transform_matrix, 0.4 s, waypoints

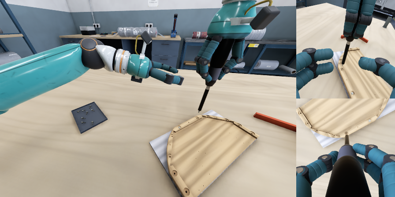R 489 -108 189, -5 -3 -100, -26 97 -2, 19, tips 0 -17 144, 12 19 146, -12 18 146. L 475 -14 179, 21 -94 -27, -95 -26 17, 35, tips 0 27 130, 12 -25 131, -12 -25 131. Base. Head 12 36. Camera 194 18 298, 79 16 -59, 20 -98 0
right matrix: -0.965 -0.257 -0.050 0.489 -0.256 0.966 -0.031 -0.108 0.056 -0.017 -0.998 0.189; gripper: 0.019; thumb: 0.000 -0.017 0.144; index: 0.012 0.019 0.146; middle: -0.012 0.018 0.146
left matrix: 0.230 -0.950 0.212 0.475 -0.220 -0.263 -0.940 -0.014 0.948 0.169 -0.269 0.179; gripper: 0.035; thumb: 0.000 0.027 0.130; index: 0.012 -0.025 0.131; middle: -0.012 -0.025 0.131
base: 0.000 0.000 0.000
head: 0.205 0.629

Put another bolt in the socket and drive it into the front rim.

right matrix: -0.965 -0.258 -0.051 0.487 -0.256 0.966 -0.033 -0.108 0.058 -0.019 -0.998 0.173; gripper: 0.005; thumb: 0.000 0.010 0.129; index: 0.012 -0.005 0.136; middle: -0.012 -0.006 0.135
left matrix: 0.063 -0.965 0.253 0.470 -0.239 -0.261 -0.935 -0.038 0.969 -0.002 -0.247 0.201; gripper: 0.062; thumb: 0.000 0.040 0.138; index: 0.012 -0.039 0.140; middle: -0.012 -0.039 0.140
head: 0.204 0.629
